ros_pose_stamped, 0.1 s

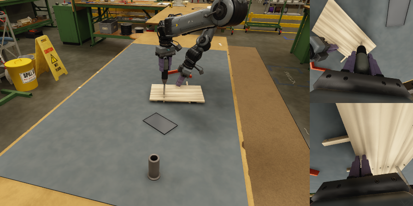R 262 -88 37, 37 9 -93, -23 97 0, 8. L 319 54 191, 0 0 -100, 68 73 0, 34. Base. Camera 83 1053 626, 24 -81 -54, -96 -28 1
right_pose: {position: {x: 0.2619, y: -0.0878, z: 0.0365}, orientation: {x: -0.111, y: 0.975, z: 0.023, w: 0.191}}
right_gripper: {position: 0.0079}
left_pose: {position: {x: 0.3191, y: 0.0540, z: 0.1910}, orientation: {x: -0.364, y: -0.931, z: -0.002, w: 0.001}}
left_gripper: {position: 0.0344}
base: {forward: 0.0000, left: 0.0000, turn_left: 0.000}

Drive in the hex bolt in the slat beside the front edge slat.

right_pose: {position: {x: 0.2616, y: -0.0890, z: 0.0337}, orientation: {x: -0.112, y: 0.975, z: 0.022, w: 0.190}}
right_gripper: {position: 0.0090}
left_pose: {position: {x: 0.3199, y: 0.0542, z: 0.1883}, orientation: {x: -0.364, y: -0.931, z: -0.002, w: 0.000}}
left_gripper: {position: 0.0245}
